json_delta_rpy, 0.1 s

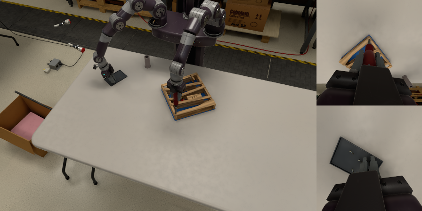R 366 -442 24, -5 29 -96, 99 16 0, 10. L 546 81 221, 1 -1 -100, -23 -97 0, 34. Base. Camera 1487 335 1372, -58 -23 -78, -32 95 -4

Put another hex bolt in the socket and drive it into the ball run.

{"right": {"position": {"x": 0.3, "y": 0.0, "z": -0.6}, "grip": 0.11}, "left": {"position": {"x": -0.1, "y": 0.1, "z": 4.9}, "grip": 0.26}}
